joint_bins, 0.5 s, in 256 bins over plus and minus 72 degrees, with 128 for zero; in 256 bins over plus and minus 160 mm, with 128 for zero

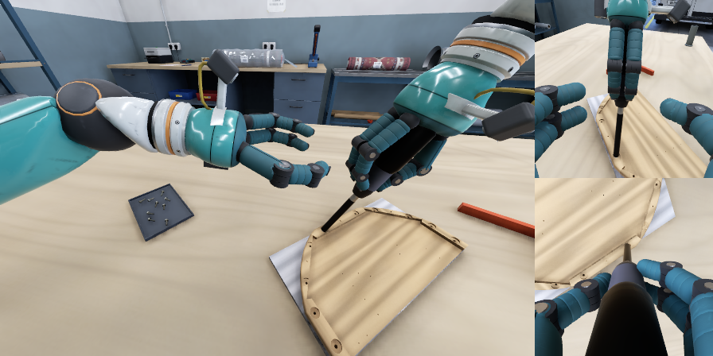R joints 68 51 -59 102 90 -77 -44, 432 -92 140, -7 33 -94, -24 91 34, 19, tips 0 -17 144, 12 19 146, -12 18 146. L joints 25 39 -29 116 92 -39 43, 405 4 190, 25 -94 -21, -97 -26 0, 63, tips 0 40 139, 12 -40 140, -12 -40 140. Torso joints 485. Base. Head 12 36. Camera 194 18 297, 79 16 -59, 20 -98 0

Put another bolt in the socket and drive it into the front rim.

124 131 132 126 134 131 120 8 128 128 128 128 128 128 128 128 128 128 128 128 128 128 128 128 125 128 128 128 128 129 128 128 128 128 128 128 128 128 128 128
